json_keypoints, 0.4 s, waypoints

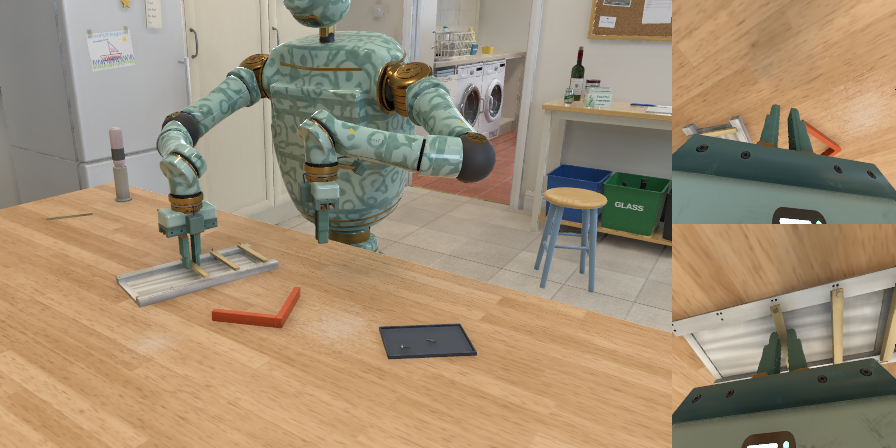R 567 -11 790, 0 -1 -100, -96 28 0, 11. L 426 231 862, 0 0 -100, 64 77 0, 13. Base. Camera 1313 918 1286, -76 -56 -33, -59 80 1
{"right": {"points": [567.2, -10.5, 909.7, 581.5, -15.6, 789.6, 551.8, -7.1, 789.7]}, "left": {"points": [426.3, 230.9, 982.2, 436.7, 243.9, 862.3, 415.4, 218.6, 862.2]}, "base": [0.0, 0.0, 0.000]}

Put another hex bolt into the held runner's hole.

{"right": {"points": [566.9, -12.2, 908.8, 576.0, -15.7, 788.8, 556.8, -10.2, 788.8]}, "left": {"points": [426.2, 230.9, 982.3, 436.6, 243.8, 862.3, 415.3, 218.5, 862.3]}}
